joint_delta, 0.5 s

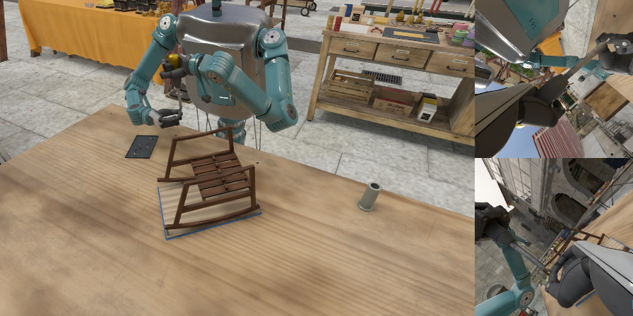R joints 47 26 -53 93 140 -37 1, 452 60 192, -54 82 17, 84 54 4, 0, tips 18 42 106, 19 52 107, 7 45 65. L joints 63 28 -28 111 109 -62 -120, 494 5 357, 57 -82 -8, 82 57 4, 0, tips 36 -63 103, 20 -35 70, 5 -35 70. Torso joints 218. Base. Camera 1086 590 678, -68 -34 -65, -46 89 1

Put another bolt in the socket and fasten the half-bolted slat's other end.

R595550466439435361487500t499497500i499502501m500498505 L540518529450514476508500t499498499i502489485m500488488
